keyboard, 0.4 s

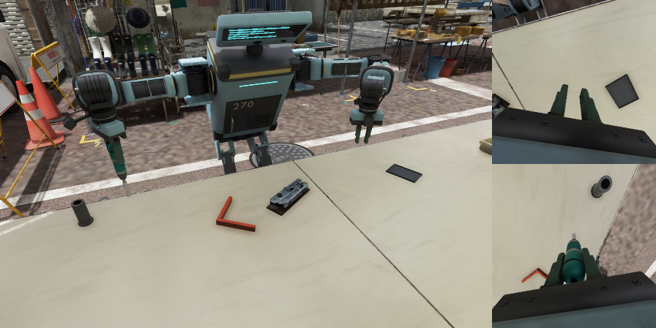R -397 409 721, 0 100 0, -74 0 67, 31. L 452 521 1011, 0 100 -1, 99 0 -12, 24. Base. Camera 1413, -2 52 85, 100 3 0

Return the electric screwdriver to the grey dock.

R> a94 r3 s5 x30
